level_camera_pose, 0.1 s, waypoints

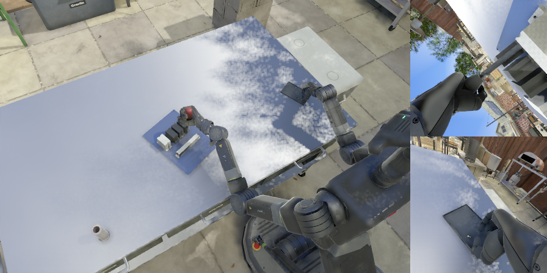R 579 1216 967, -23 97 10, 24 -4 97, 5, tips 18 32 106, 18 61 108, 7 43 74, -10 40 66, -21 39 60. L -89 1091 726, -100 5 0, 0 -8 -100, 0, tips 35 -63 103, 20 -36 70, 5 -35 70, -9 -31 65, -22 -30 63. Base. Camera 1244, 4 87 50, 100 -4 0
R645804492477597510524496597005t500500500i500500500m500500500r500500500l500500500 L478773431400505500500492400000t500500500i500500500m500500500r500500500l500500500 B500500500

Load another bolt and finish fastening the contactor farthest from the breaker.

R643808493477597510524496597006r500500499l500501499 L478765431400504500500491400000t499497499i501492487m501490487r499489491l500488484
